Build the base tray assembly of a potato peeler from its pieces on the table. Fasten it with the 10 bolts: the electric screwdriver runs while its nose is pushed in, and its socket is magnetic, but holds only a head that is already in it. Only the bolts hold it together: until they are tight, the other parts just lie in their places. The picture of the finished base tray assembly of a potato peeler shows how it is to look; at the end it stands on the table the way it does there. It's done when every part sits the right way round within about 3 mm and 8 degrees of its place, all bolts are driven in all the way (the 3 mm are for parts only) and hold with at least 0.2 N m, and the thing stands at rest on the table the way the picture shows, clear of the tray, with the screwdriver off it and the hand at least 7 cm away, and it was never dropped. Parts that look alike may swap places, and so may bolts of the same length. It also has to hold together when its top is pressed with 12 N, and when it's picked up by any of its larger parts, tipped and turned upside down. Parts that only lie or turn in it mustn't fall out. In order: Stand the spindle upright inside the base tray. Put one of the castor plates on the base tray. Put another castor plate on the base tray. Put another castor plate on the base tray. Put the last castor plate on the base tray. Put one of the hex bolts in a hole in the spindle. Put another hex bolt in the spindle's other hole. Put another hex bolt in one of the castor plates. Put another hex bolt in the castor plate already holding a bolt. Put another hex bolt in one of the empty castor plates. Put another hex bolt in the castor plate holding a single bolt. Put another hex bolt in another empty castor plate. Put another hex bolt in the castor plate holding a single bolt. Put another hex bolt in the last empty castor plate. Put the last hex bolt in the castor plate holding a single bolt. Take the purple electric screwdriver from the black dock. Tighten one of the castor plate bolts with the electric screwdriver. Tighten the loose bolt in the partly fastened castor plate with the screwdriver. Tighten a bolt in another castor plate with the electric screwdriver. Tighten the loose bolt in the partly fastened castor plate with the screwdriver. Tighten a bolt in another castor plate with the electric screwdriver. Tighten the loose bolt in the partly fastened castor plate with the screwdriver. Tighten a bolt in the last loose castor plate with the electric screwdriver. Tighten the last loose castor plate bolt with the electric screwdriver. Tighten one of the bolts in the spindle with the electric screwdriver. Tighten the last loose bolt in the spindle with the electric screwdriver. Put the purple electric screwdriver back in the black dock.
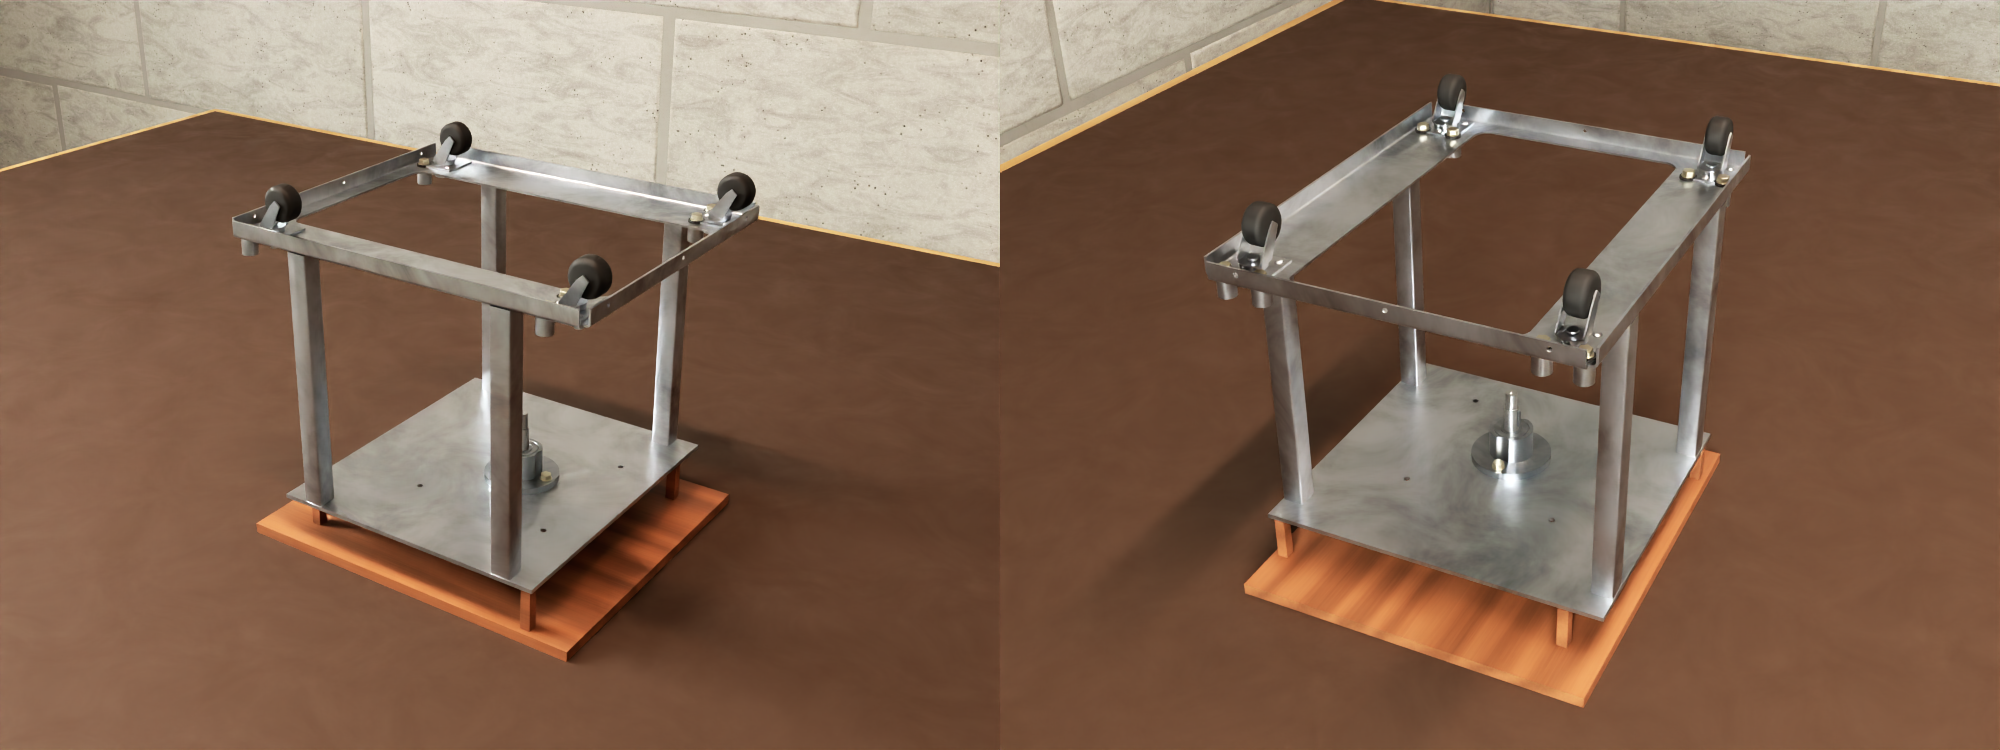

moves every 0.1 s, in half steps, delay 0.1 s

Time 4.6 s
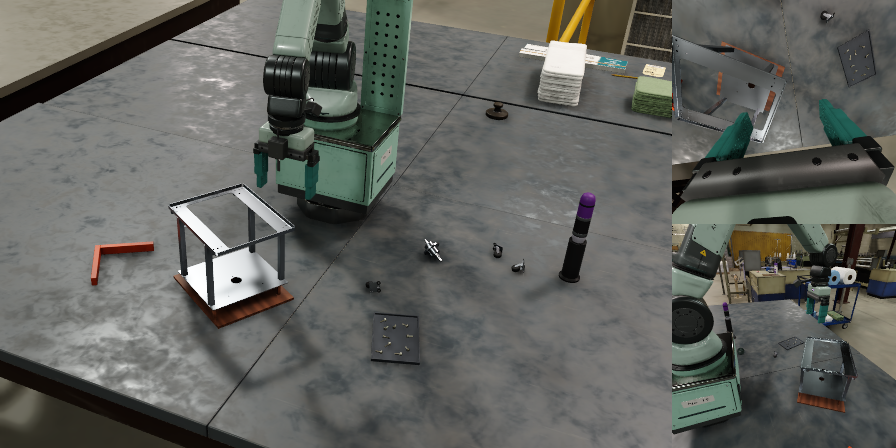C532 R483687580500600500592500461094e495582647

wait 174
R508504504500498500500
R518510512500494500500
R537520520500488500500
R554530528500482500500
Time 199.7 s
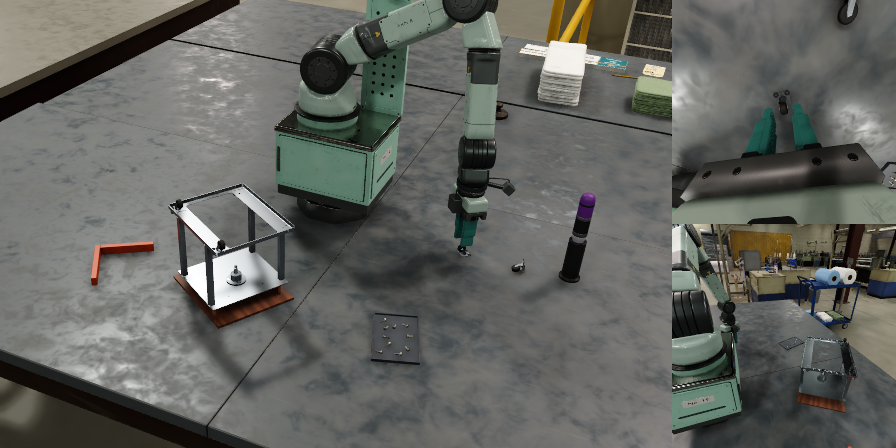C532 R585748635500600500527500404026e577614667

hold
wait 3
R500500500500500500503
hold
R500500500500500500497
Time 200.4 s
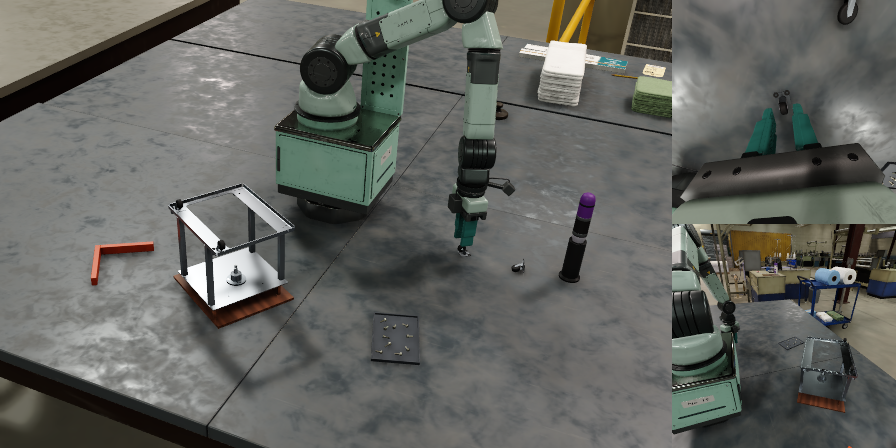C532 R585748635500600500527500404026e577614667

hold
hold
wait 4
R500500500500500500503
hold
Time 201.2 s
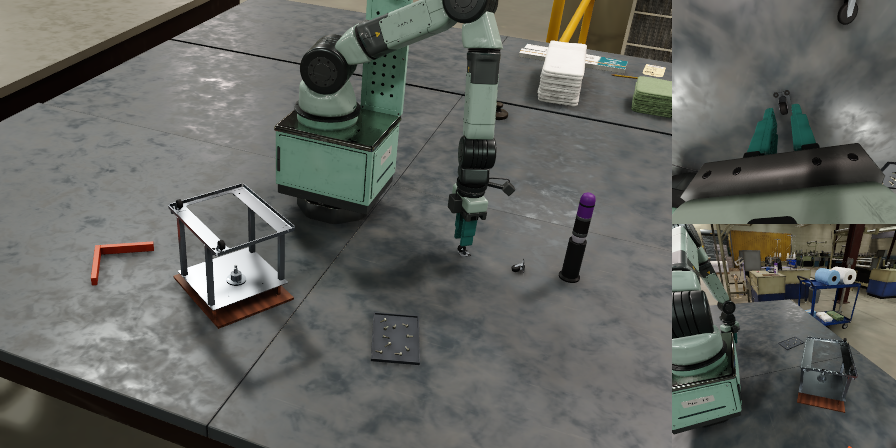C532 R585748635500600500527500404023e577614667

hold
R500500500500500500497
hold
hold
hold
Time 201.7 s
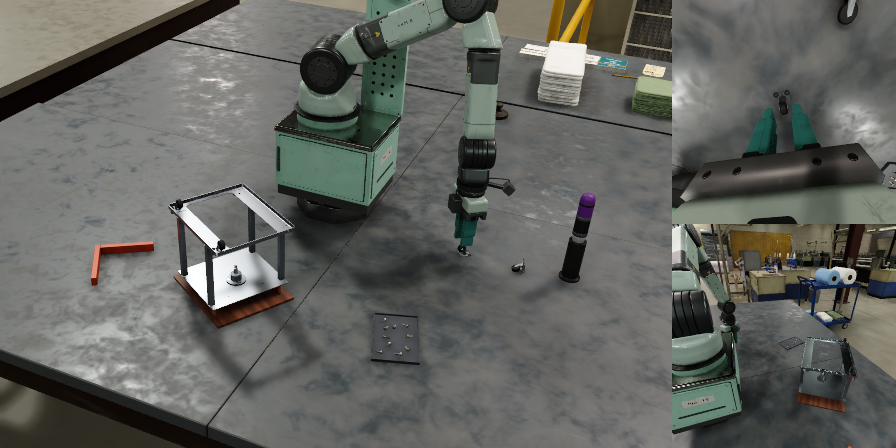C532 R585748635500600500527500404023e577614667

hold
R500504500500498500500
R500510500500496500500
R500518500500496500503
R500526500500496500500
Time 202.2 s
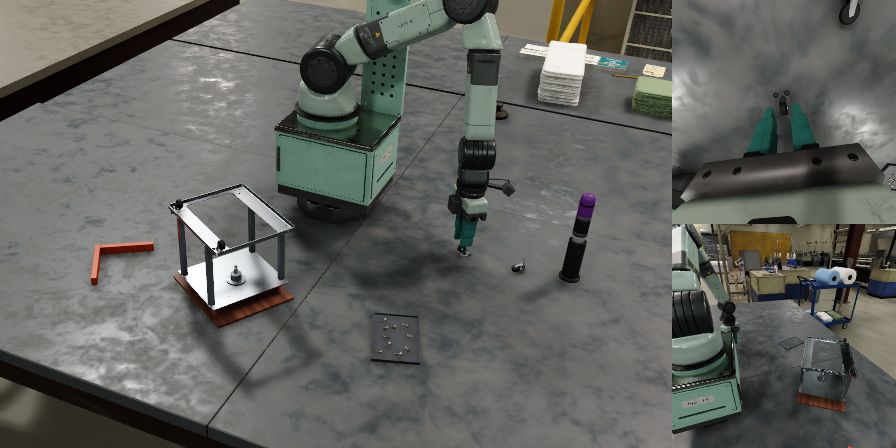C532 R585748635500600500528500404023e577615666

R500526500500496500496
R500520500
R501512502
hold
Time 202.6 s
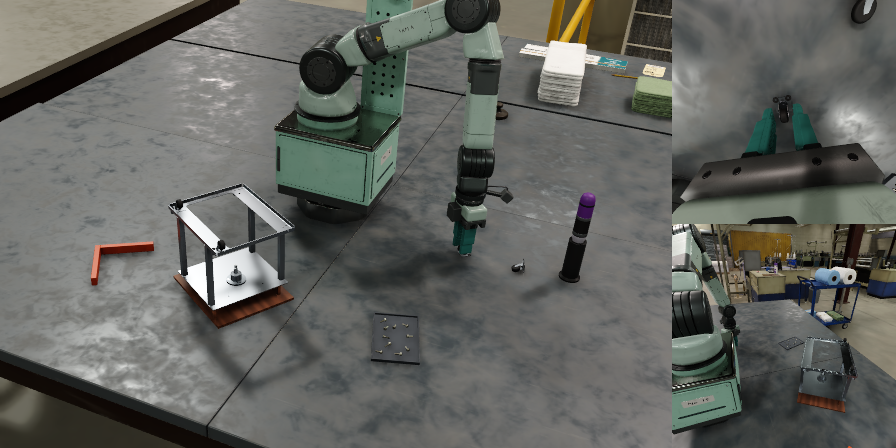C532 R585754635499600500530500405023e578619663

hold
R500500500
R500500500500500500478
hold
